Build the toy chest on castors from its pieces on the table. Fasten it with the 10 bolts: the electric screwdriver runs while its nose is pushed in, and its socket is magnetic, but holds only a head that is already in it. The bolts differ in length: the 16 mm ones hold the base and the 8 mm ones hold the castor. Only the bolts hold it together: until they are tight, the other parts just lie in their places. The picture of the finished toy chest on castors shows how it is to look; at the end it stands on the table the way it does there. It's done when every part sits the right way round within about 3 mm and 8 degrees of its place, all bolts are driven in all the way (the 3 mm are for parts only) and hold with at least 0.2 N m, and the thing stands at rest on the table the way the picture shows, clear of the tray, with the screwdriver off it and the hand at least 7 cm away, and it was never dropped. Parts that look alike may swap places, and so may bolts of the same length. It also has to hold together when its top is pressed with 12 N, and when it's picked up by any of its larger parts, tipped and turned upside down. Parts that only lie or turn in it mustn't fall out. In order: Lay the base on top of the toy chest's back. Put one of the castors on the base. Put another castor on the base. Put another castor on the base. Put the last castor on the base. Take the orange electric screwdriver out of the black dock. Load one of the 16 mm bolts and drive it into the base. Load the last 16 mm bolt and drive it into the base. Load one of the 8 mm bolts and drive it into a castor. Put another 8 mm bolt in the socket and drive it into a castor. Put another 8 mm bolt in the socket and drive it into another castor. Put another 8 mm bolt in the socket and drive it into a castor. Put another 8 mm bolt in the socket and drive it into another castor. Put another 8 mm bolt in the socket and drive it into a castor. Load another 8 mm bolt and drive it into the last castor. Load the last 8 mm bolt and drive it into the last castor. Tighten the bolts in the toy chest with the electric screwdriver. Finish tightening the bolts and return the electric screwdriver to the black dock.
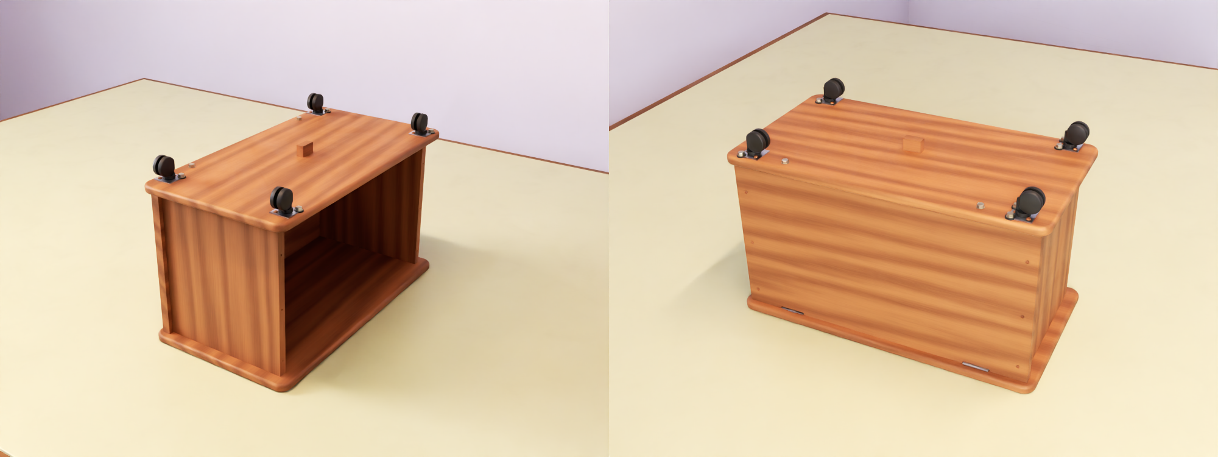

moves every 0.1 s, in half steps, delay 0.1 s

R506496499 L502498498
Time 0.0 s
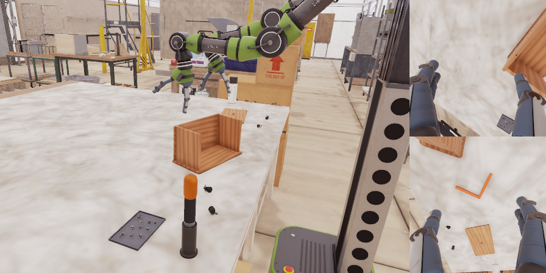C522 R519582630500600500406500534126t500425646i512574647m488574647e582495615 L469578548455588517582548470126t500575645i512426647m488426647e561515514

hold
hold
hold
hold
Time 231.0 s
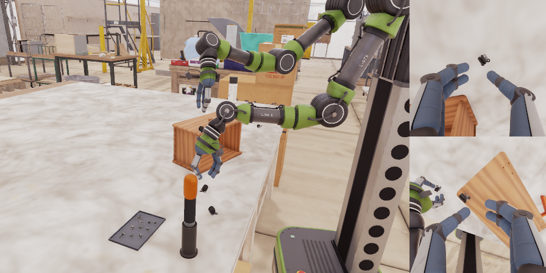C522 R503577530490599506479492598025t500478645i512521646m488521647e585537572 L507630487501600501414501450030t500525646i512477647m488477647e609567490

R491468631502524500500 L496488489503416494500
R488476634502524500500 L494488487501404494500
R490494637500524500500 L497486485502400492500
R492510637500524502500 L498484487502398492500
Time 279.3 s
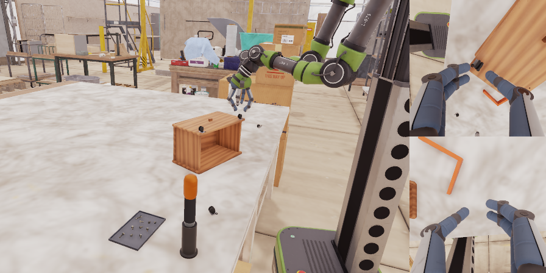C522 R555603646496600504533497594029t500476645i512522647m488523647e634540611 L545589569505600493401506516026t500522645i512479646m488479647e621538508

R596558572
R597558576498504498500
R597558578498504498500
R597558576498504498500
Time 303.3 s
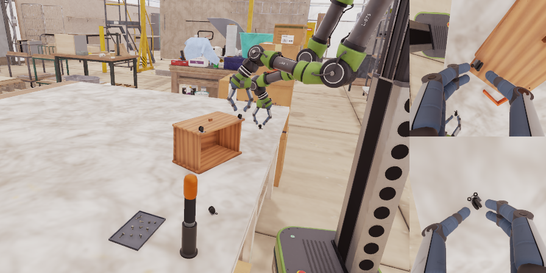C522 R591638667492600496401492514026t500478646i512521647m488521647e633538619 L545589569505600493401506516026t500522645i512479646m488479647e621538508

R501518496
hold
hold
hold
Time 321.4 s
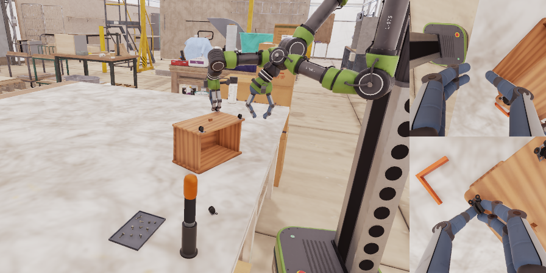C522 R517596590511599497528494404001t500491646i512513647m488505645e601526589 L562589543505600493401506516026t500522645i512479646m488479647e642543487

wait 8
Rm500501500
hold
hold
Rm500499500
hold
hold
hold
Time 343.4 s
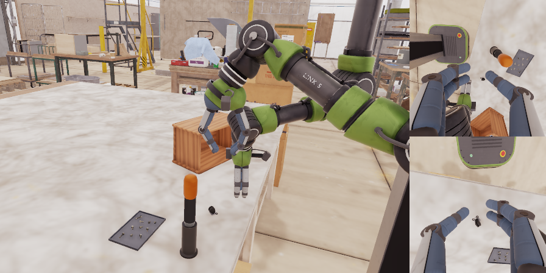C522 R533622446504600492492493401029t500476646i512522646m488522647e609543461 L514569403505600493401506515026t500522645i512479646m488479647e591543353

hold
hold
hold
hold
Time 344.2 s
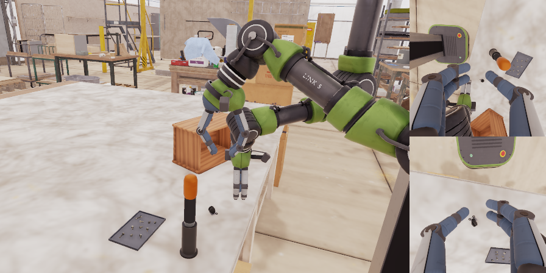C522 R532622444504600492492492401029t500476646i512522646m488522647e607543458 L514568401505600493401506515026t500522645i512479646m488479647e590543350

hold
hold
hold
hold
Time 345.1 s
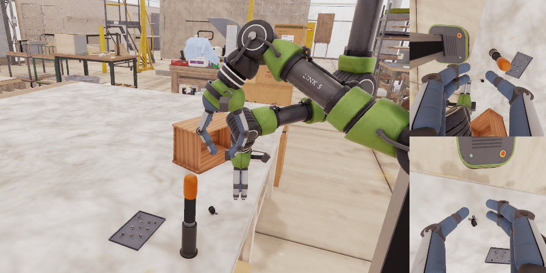C522 R532622444504600492492492401029t500476646i512522646m488522647e607543458 L514568401505600493401506515026t500522645i512479646m488479647e590543350

R489500502
R475504503
R450510507
R427516510
R409524515
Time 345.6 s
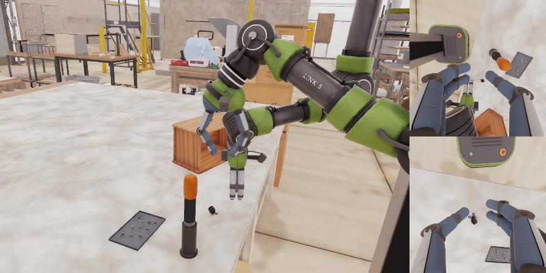C522 R528623445504600492492492401029t500476646i512522646m488522647e604543457 L514568401505600493401506515026t500522645i512479646m488479647e590543350

R411532515
R438538512
R470538506
R494530501
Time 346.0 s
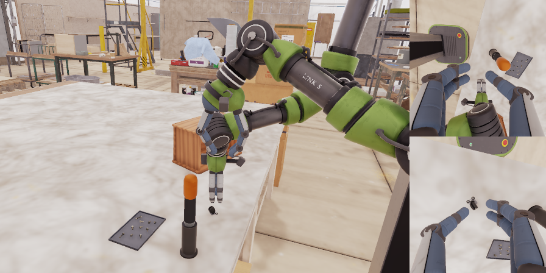C522 R514628447504600492492492401029t500476646i512522646m488522647e589541453 L513569401505600493401506515026t500522645i512479646m488479647e590543350

R502518498
hold
hold
hold
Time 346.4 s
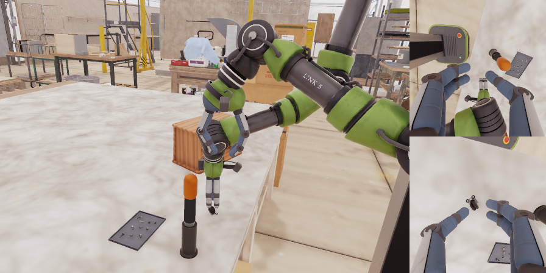C522 R513632447504600492492492401029t500476646i512522646m488522647e586541453 L514568401505600493401506515026t500522645i512479646m488479647e590543350

hold
hold
hold
hold
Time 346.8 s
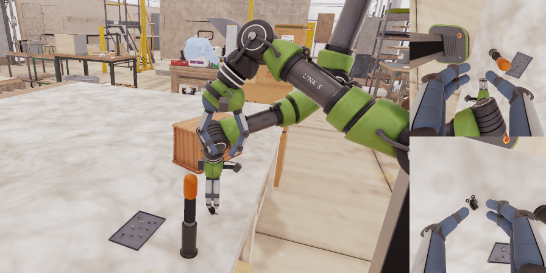C522 R513632447504600492492492401029t500476646i512522646m488522647e586541453 L514568401505600493401506515026t500522645i512479646m488479647e590543350

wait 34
R502500500t500501500i500499500m500499500
R497508504500502500500
R491520506t500502500
R488532508500504500500t500501500i500499500
R488540508500504500500
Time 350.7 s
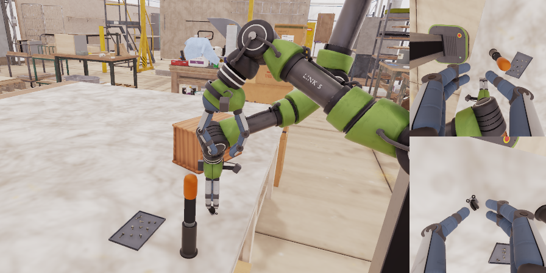C522 R512634448504600492491492401027t500477646i512522646m488522647e585540452 L514568401505600493401506515026t500522645i512479646m488479647e590543350

R495536507
R497526504
R502514500
hold
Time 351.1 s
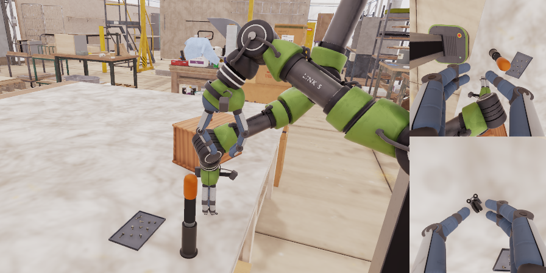C522 R510640449504600492490492401026t500478646i512521646m488521647e579539451 L514569401505600493401506515026t500522645i512479646m488479647e590543350

hold
hold
hold
hold
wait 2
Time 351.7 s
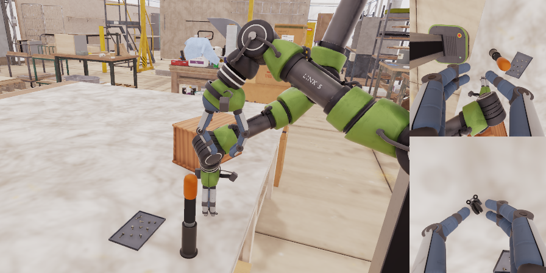C522 R511641449504600492490492401026t500478646i512521646m488521647e579539451 L514569401505600493401506515026t500522645i512479646m488479647e590543350

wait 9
Rt500503500i500497500m500496500
Rt500505500i500495500m500495500
R500500500t500505500m500494500
Rt500505500i500495500m500494500
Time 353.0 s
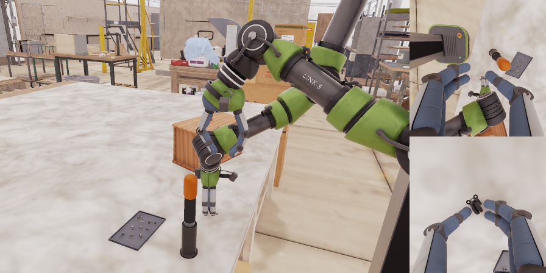C522 R511641449504600492490492401020t500481646i512518646m488518647e579539451 L514568401505600493401506515026t500522645i512479646m488479647e590543350

Rt500505500i500495500m500494500
Rt500505500i500495500m500494499
Rt500505500i500495500m500494499
Rt500505500i500495500m500494500
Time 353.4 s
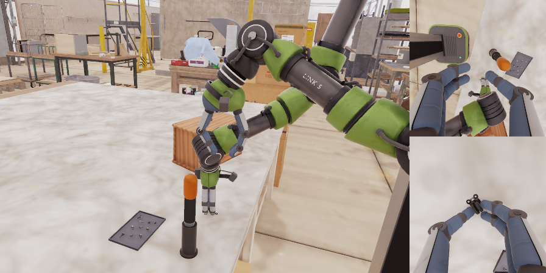C522 R510641449504600492490492401008t500487646i512513647m488511647e578539451 L514568401505600493401506515026t500522645i512479646m488479647e590543350

Rt500501500i500500499m500495500
Rt500502499i500498499m500498500
Rt500505498i500496499m500499499
R502496498t500506497i500494498m500499498
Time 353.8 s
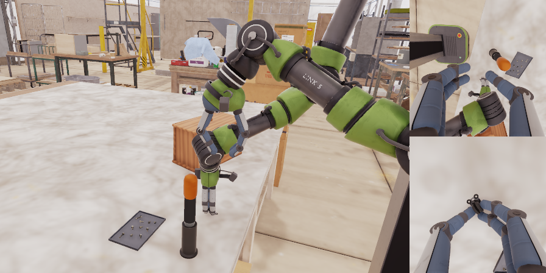C522 R510641449504600492490492401004t500488646i512513647m488506647e578539451 L514568401505600493401506515026t500522645i512479646m488479647e590543350

R502492498t500505498
R502488498i500493498
R502482498
R502476498
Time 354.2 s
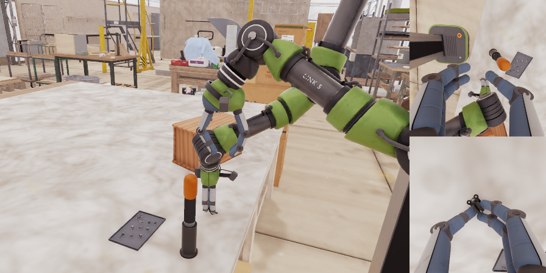C522 R510640449504600492490492401002t500490645i512512647m488505645e579539451 L514568401505600493401506515026t500522645i512479646m488479647e590543350

R502468498
R504464499
R504464501
R504474501
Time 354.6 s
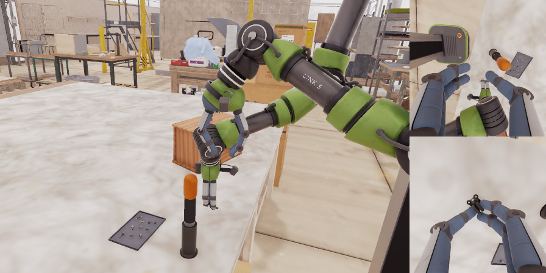C522 R511635449504600492490492401002t500490645i512512647m488505645e582540452 L514568401505600493401506515026t500522645i512479646m488479647e590543350

hold
hold
Ri500493497
hold
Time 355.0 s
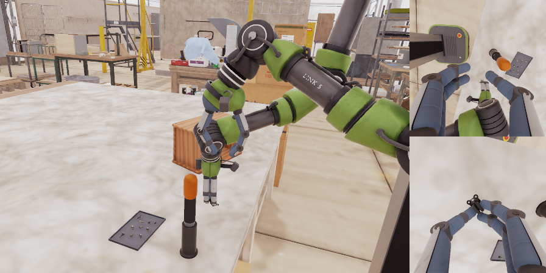C522 R511632449504600492490492401002t500490645i512512647m488505645e584540452 L514568401505600493401506515026t500522645i512479646m488479647e590543350

hold
hold
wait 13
Rt500503499
hold
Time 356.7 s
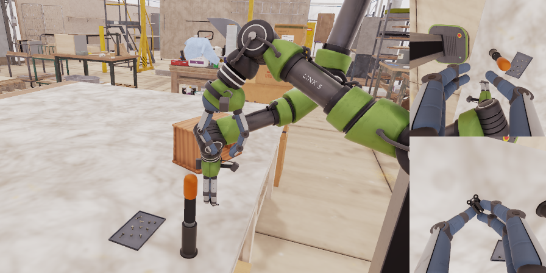C522 R511632449504600492490492401002t500490645i512512647m488505645e584540452 L514568401505600493401506515026t500522645i512479646m488479647e590543350

Ri500493497
hold
Rt500504499
hold
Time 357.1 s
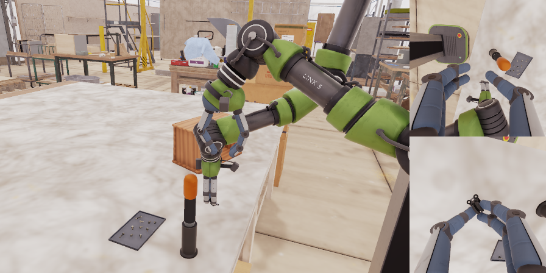C522 R511632449504600492490492401002t500489645i512512647m488505645e584540452 L514568401505600493401506515026t500522645i512479646m488479647e590543350

hold
hold
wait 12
R500494502
R496484509
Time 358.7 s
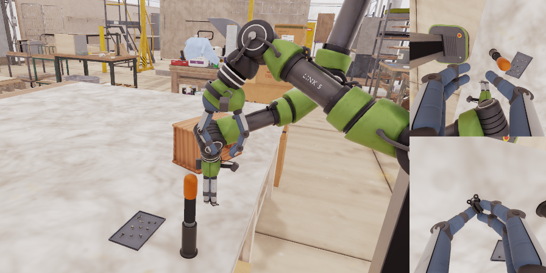C522 R511632449504600492490492401002t500489646i512512647m488505645e584540452 L514568401505600493401506515026t500522645i512479646m488479647e590543350

R490464522500498500500
R485442544500496500500
R480422561500492500500i500494498
R475410577500492500500
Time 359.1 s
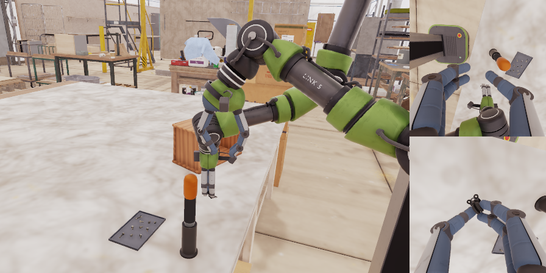C522 R509626454504600492491492401002t500489646i512512647m488505645e585541453 L514568401505600493401506515026t500522645i512479646m488479647e590543350

R470406582500490500500
R463404585500490498500
R459404588500490498500
R455406593500490498500
